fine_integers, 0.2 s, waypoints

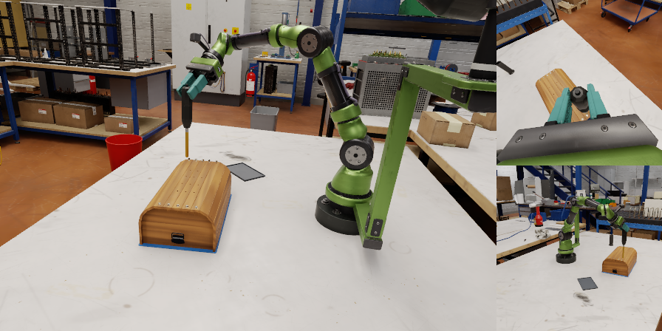R 496 -24 327, 32 72 -61, 91 -40 0, 31. Camera 163 890 493, 14 -92 -37, -98 -18 7
49594,-2369,32692,-20579,-13438,-10134,3084

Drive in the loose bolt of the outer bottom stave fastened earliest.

49273,-2826,32496,-20615,-13399,-10028,1
